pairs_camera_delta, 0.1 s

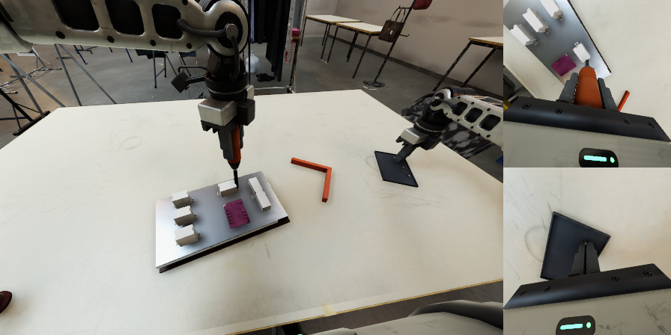R 518 -31 587, 0 69 73, 95 -23 23, 2. L -40 -42 373, 0 69 72, 44 -64 62, 34. Base. Head -8 46. Camera 416, 0 -69 -72

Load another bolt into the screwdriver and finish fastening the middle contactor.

R: position x=+0 y=+1 z=+1 rotation rx=-0.2 ry=+0.0 rz=+0.0 grip=-2 | L: position x=+0 y=+4 z=+4 rotation rx=-0.2 ry=+0.0 rz=+0.1 grip=-34
